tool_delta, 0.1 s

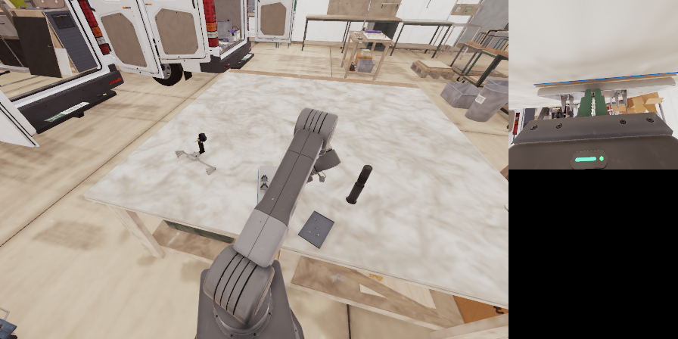R 167 704 678, -79 61 4, -5 0 -100, 6. Base. Camera 736, 0 68 73, 100 0 0

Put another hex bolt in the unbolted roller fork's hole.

R501500500500500500497 B500500500
